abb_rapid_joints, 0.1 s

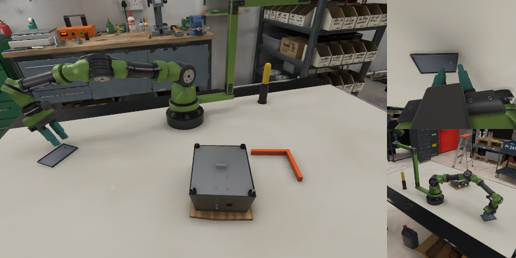R joints 62 71 -57 56 15 122 -36, 77 -499 45, 15 34 -93, -92 40 0, 32. Camera 825 -128 505, -82 16 -56, 22 97 -4
MoveAbsJ [62.4,70.6,-57.2,55.7,14.9,121.5,-36.3], vmax, fine, tool0;
g_MoveTo 32.2;

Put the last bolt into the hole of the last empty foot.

MoveAbsJ [60.7,71.7,-59.8,57.6,17.6,121.5,-37.2], vmax, fine, tool0;
g_MoveTo 10.2;
